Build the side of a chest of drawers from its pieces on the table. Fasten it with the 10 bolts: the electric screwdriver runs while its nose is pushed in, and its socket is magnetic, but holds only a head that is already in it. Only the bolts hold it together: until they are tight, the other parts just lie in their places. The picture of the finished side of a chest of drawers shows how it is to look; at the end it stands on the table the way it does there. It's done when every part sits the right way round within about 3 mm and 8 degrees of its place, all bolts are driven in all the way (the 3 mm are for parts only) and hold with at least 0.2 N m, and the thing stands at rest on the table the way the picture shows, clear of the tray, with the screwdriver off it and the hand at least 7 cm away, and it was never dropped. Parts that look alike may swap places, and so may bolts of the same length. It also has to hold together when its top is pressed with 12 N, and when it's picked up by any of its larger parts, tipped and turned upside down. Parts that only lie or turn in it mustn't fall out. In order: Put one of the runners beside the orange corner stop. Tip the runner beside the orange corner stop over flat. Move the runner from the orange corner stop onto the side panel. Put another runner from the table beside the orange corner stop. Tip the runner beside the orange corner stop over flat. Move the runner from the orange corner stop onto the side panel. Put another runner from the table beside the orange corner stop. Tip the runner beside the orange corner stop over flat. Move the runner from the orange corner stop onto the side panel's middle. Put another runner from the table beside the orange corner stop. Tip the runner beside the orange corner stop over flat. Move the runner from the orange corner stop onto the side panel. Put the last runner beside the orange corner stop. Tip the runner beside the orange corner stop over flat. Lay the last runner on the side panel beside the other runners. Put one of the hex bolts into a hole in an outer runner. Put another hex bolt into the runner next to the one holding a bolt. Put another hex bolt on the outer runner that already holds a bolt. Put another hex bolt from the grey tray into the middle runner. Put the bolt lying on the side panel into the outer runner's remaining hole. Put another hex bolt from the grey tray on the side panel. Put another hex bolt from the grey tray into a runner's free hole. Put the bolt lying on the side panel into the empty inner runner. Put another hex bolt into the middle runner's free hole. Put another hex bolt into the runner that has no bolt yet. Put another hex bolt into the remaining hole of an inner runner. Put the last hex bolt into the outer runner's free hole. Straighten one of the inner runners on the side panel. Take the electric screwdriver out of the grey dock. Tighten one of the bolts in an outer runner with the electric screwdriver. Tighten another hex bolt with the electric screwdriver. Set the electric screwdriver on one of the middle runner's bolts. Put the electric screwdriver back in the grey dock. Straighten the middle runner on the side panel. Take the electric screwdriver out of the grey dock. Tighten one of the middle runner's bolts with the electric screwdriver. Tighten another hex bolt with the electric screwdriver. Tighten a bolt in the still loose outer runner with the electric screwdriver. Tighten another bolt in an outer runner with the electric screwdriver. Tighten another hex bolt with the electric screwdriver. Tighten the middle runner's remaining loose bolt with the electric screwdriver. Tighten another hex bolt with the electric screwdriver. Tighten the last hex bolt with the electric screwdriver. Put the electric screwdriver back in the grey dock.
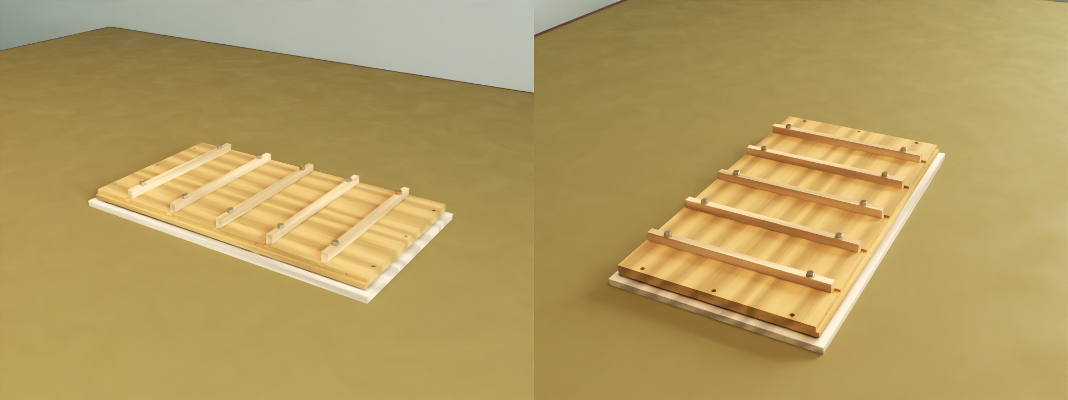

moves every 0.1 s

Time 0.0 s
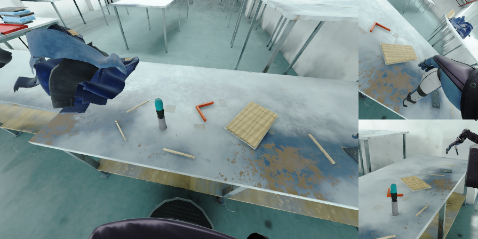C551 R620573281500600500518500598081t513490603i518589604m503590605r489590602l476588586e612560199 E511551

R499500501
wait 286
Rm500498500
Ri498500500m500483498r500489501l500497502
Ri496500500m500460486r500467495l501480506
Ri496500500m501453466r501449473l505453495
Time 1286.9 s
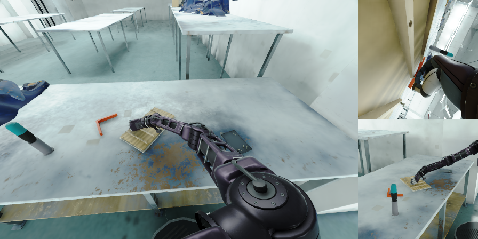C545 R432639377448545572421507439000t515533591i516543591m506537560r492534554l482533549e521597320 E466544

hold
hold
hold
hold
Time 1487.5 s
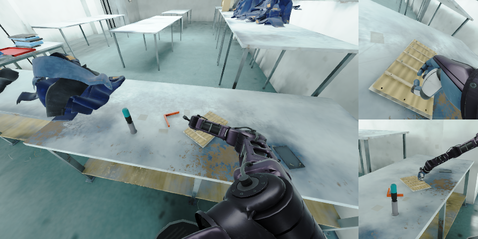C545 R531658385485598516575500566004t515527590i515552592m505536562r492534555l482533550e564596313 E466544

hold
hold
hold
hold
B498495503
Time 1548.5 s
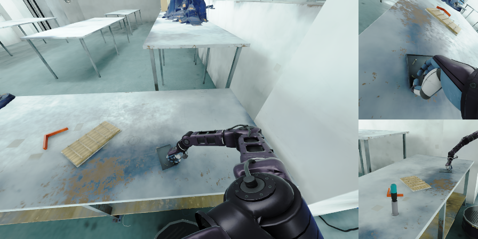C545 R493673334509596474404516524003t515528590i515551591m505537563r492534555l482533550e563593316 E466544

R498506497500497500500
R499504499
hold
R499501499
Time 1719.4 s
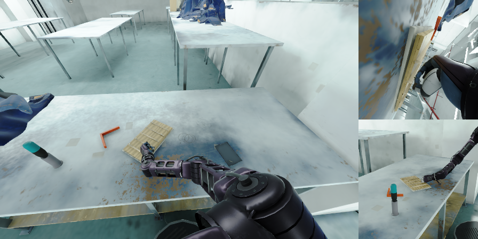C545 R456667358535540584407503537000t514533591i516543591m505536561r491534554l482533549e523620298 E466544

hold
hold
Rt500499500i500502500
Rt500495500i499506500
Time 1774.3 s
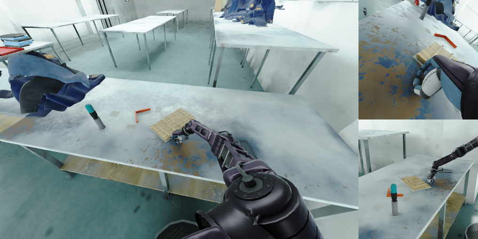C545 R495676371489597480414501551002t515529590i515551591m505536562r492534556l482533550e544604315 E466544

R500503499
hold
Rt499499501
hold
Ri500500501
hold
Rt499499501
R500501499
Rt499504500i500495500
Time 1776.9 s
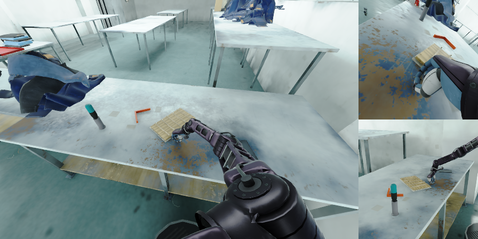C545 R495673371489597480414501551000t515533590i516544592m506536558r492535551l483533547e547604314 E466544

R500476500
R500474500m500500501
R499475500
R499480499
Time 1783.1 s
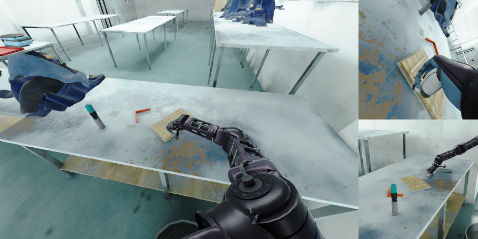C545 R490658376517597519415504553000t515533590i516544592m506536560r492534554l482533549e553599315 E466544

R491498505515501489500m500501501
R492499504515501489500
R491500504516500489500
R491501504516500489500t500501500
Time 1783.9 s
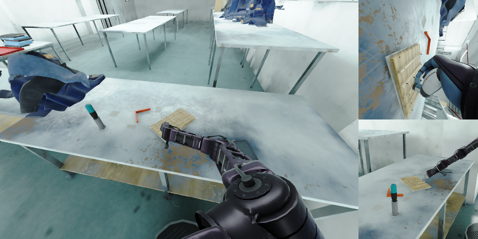C545 R484657382544570556418506557000t515533590i516544592m506537560r492534554l482533549e541608312 E466544

R492501504515500490500e481505497
R492501504514500490500
R493502504512501491500
R495504503510501493500
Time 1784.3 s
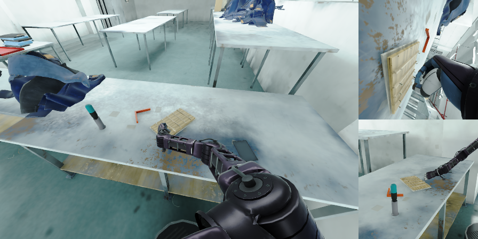C545 R481657385553551568419506559000t515533590i516544592m506537560r492534554l482533549e533610311 E466544

R497505502507500495500
R498504501505500497500
R499502500
hold
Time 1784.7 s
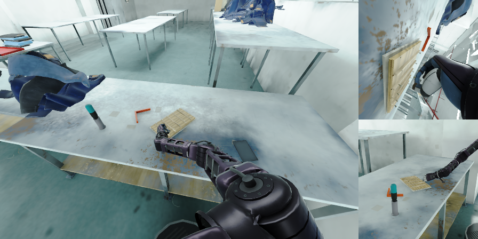C545 R481659386556543571420506560000t515533590i516544592m506537560r492534554l482533549e529611309 E466544

hold
hold
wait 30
R499503499501500499500
R499508499501500498500
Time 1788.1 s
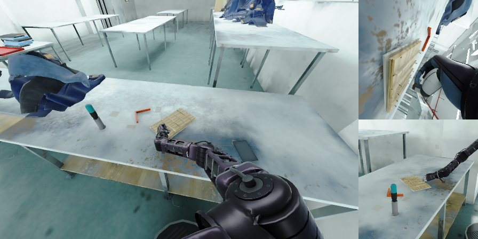C545 R481660386556542571420506560000t515533590i516544592m506537560r492534554l482533549e528611309 E466544

R499511499501500497500
R499512499502500497500
R499511499502500497500
R499509499
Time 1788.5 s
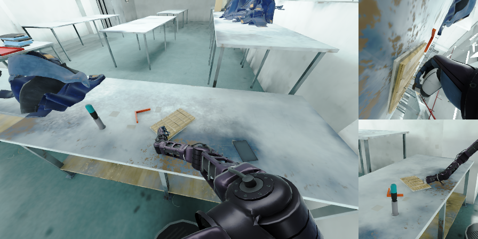C545 R481664386558539572420508560000t515533590i516544592m506537560r492534554l482533549e523613307 E466544

R499506500
R500504499500500499500
R500502499
hold
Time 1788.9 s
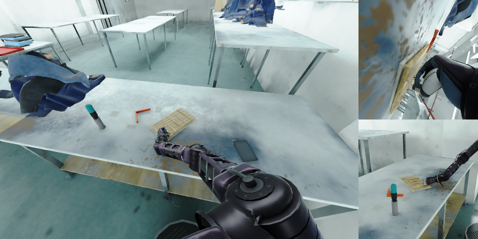C545 R481667386559537572421509560000t515533590i516544592m506537560r492534554l482533549e521613307 E466544

hold
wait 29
R499499498
hold
hold
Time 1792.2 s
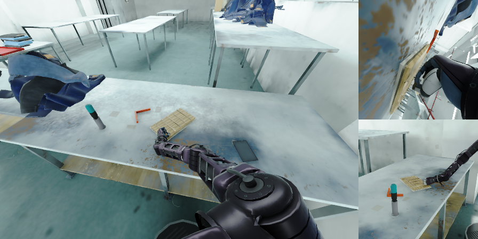C545 R480667386559537572420509560000t515533590i516544592m506537560r492534554l482533549e521613307 E466544

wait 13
R500500498
R499501497
hold
hold
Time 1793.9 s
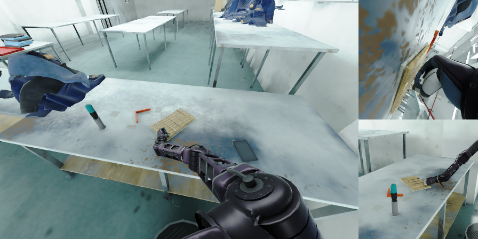C545 R480667385559537572420509560000t514533591i516544592m506537561r492534554l482533549e521613307 E466544

hold
hold
hold
hold
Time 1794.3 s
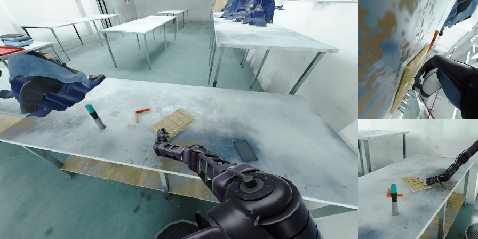C545 R480667385559537572420509560000t514533591i516543591m506537561r492534554l482533549e521613307 E466544

hold
hold
hold
hold
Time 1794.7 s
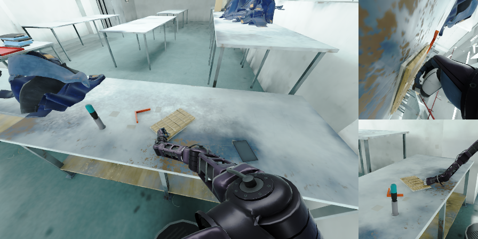C545 R480667385559537572420509560000t514533591i516543591m506537561r492534554l482533549e521613307 E466544

hold
hold
hold
hold
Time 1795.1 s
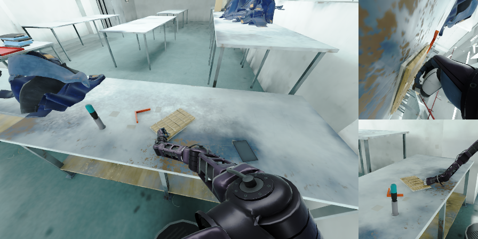C545 R480667385559537572420509560000t514533591i516543591m506537561r492534554l482533549e521613307 E466544

hold
hold
hold
hold
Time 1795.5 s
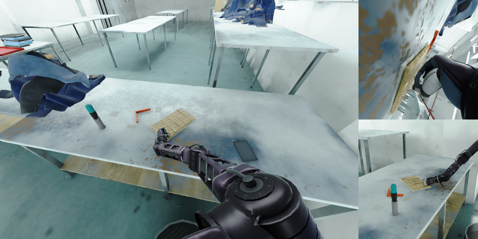C545 R480667385559537572420509560000t514533591i516543591m506537561r492534554l482533549e521613307 E466544

hold
hold
hold
hold
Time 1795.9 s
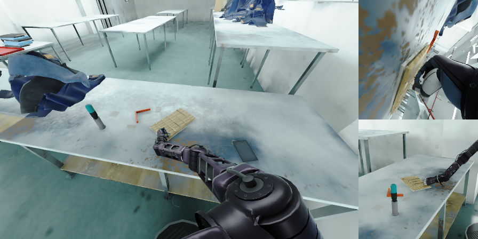C545 R480667385559537572420509560000t514533591i516543591m506537561r492534554l482533549e521613307 E466544

hold
hold
hold
hold
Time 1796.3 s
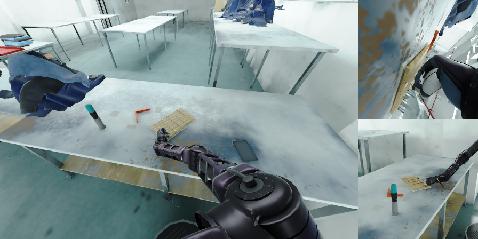C545 R480667385559537572420509560000t514533591i516543591m506537561r492534554l482533549e521613307 E466544

hold
hold
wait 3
R500498499
R500495499t500501499
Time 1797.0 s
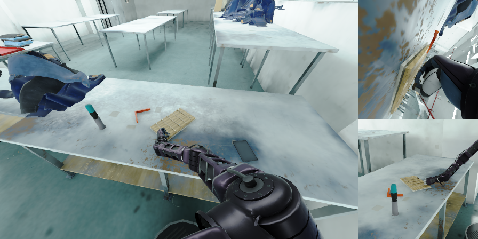C545 R480667385559537572420509560000t514533591i516543591m506537561r492534554l482533549e521613307 E466544

R500489499l500500499
R500484498m500500499
R501481498499500502500
R502481498496500504500r500501499
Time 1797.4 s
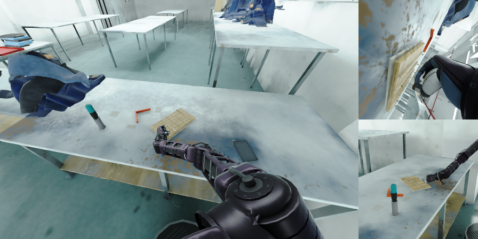C545 R480660385558539572420508560000t514533590i516543591m506537560r492534554l482533548e526612308 E466544

R504487497492500506500
R506494495489500509500
R507498493487501511500
R507498493485501512500i500499500
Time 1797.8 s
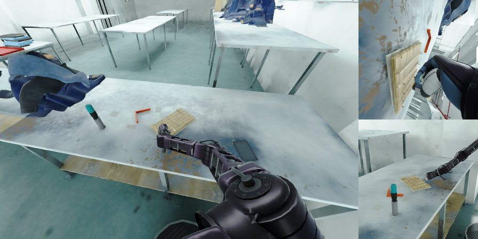C545 R483659383551558563420507559000t514533590i516543591m506537560r492534553l482533548e534611310 E466544

R507498493485500512500e522491507
R508499493485500512500
R508499494485501512500
R507499494485501512500
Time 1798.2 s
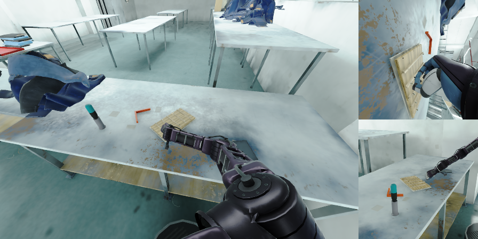C545 R486659380540578548419506558000t514533590i516543592m506537560r492534553l482533548e543607312 E466544

R507500494485500512500
R507500494485500512500
R508500494485501512500
R508500494485501512500
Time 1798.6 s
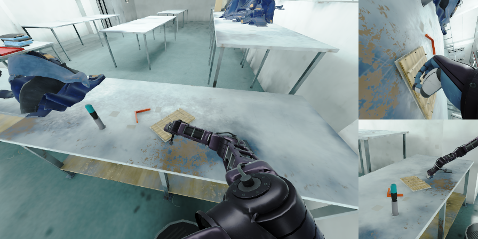C545 R488660377525592529418504557000t514533590i516543592m506537560r492534553l482533548e549604313 E466544

R508500493485500512500
R508500494485500512500
R509500494485501512500i500499499
R508499494485501512500
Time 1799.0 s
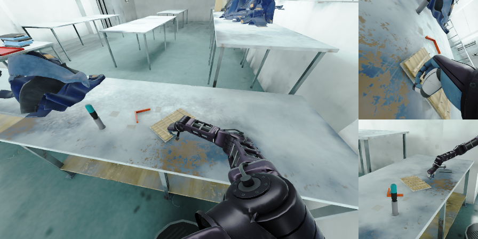C545 R491660374511599510418503557000t514533590i516543591m506537560r492534553l482533548e555600314 E466544

R508500494485501512500
R508500494485501512500
R507502495486500512500
R506505495488500510500
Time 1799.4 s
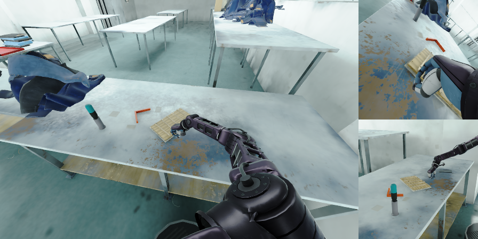C545 R494661372494599489418501557000t514533590i516543591m506537560r492534553l482533548e557599314 E466544

R504510496492500507500
R502515497496500503500
R500519498
R500520499
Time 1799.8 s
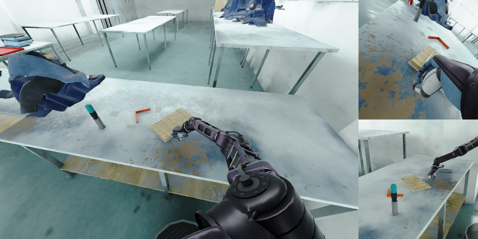C545 R495667371487597482418500557000t514533590i516543591m506537560r492534553l482533548e553602313 E466544

R500520498
R500519498
R499515498
R498509499
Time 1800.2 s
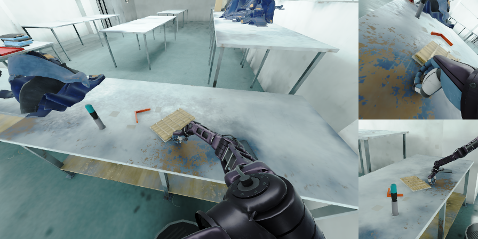C545 R495675370487597482418500557000t514533590i516543591m506537560r492534553l482533548e548606312 E466544

R499504500
hold
hold
hold
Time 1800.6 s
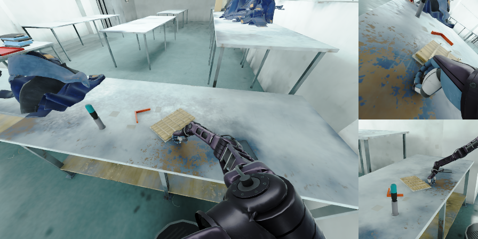C545 R495676371487598482418500557000t514533590i516543591m506537560r492534553l482533548e547606312 E466544

hold
Rt500501500
Rt500501500
Rt500499500i500501500
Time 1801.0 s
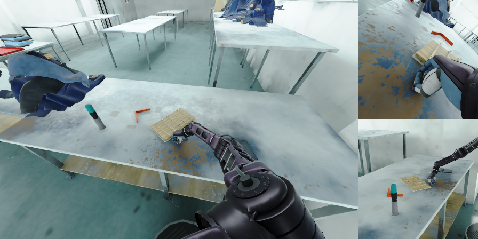C545 R495676371488598482418500557000t514533590i516543591m506537560r492534553l482533548e547606312 E466544

Rt500497500i500503500
Rt500494500i499505500
Ri499508500m500500501r500500501l500500501
Rm500500502r500499502
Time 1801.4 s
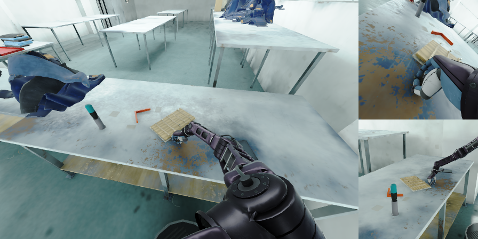C545 R495676371488598482418500557003t514528590i515550591m506537560r492534553l482533548e547606312 E466544

Rt500498500l500500502
hold
Rr500500501
hold
hold
Rm499500501
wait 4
R500497499
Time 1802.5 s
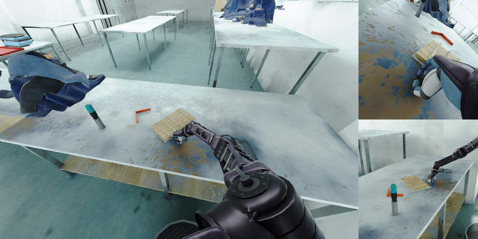C545 R495676371488598482418500557006t514526590i515552591m505537563r492534555l482533550e547606312 E466544

R500494500t500501500
R502491503t500503499i500498499
R504489505t501509496i501492496m500500498r500500498l500500498
R507490507t502515493i503487493m500500497
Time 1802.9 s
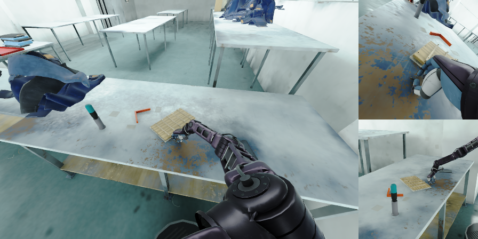C545 R496673372488598482418500557001t515530589i515549590m505537562r492534555l482533550e548605313 E466544

R509491509t502515492i503486492r500500497
R507492508t499494503i498506504m500500502r500500502l500499502
Rr500500502l500500501
Rm500500502l500500501
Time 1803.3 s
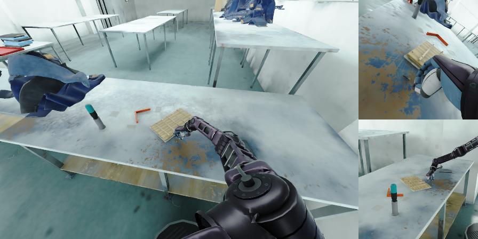C545 R499670375487598482418500557000t515533588i516546589m505537561r492533554l482533549e548603314 E466544

Rt500497502
hold
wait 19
R499500497500501500500
R497502495500502500500
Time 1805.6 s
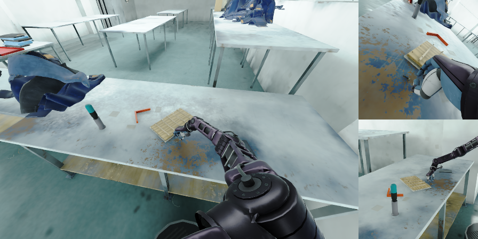C545 R499670375487598482418500557002t514529591i515550591m505537562r492534555l482533550e548603314 E466544

R495504492500504500500
R493506490500505500500
R493506490500505500500
R494506492
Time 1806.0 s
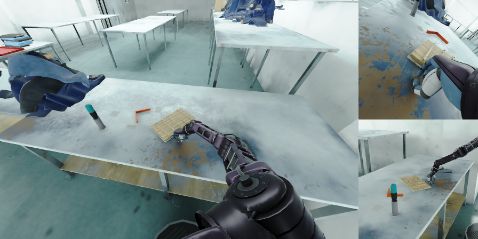C545 R496673372486598483422500563002t514529591i515550591m505537562r492534555l482533550e550605312 E466544

R496506495500502500500
R498506497
R499505498
R500504499
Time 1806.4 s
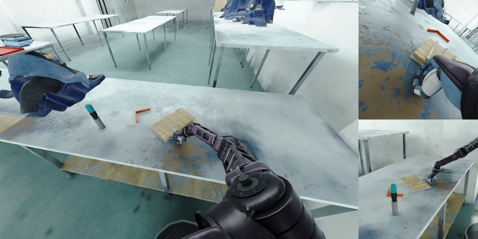C545 R495675370486597483423500564002t514529591i515550591m505537562r492534555l482533550e550606311 E466544

R500503500
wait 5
Rt499499500
Rt499501500i500499500
Rt499505500i500495500
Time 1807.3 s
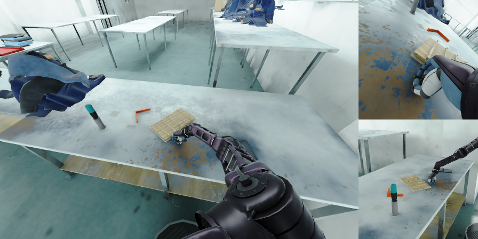C545 R495676371486598483423500564002t515529590i515550591m505537562r492534555l482533550e549607311 E466544

Rt500504501
Rt500503500i500495500
Rt500503500i500495500
hold
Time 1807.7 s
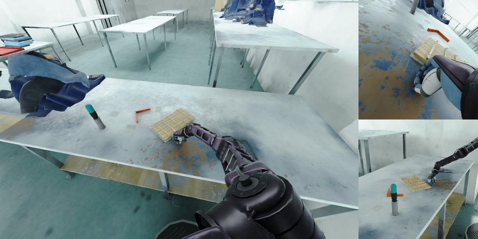C545 R495676371486598483423500564000t514533590i516545592m505537562r492534555l482533550e549607311 E466544

Rt500499500i500499500
Rt500501499i500498499m500500499r500500499l500500499
Rm500500497r500500498l500500498
Rt501502499i501497499r500500497
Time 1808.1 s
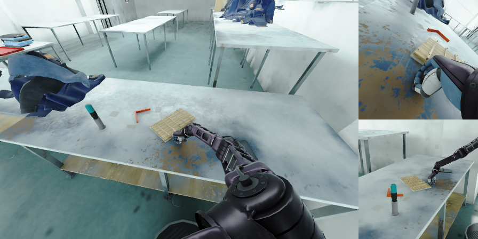C545 R495676371486598483423500564000t514533590i516544592m505537561r492534555l482533549e549607311 E466544

Rm500500497l500500498
Rr500501498
Ri500498499l500501499e498505496
R499499498
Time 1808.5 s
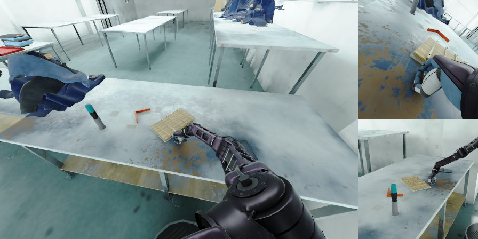C545 R495676371486598483423500564000t515533590i516544592m505537558r492534551l482533547e549607311 E466544

R499496498i500499499
R500491499t500501500
R500486499
R499481499
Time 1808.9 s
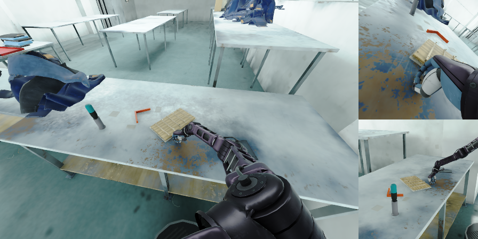C545 R495674371486598483423500564000t515533590i516544591m505537558r492535551l482534546e551607310 E466544

R499476499
R499474500m500500501r500500501
R500475501l500499501
R499479500
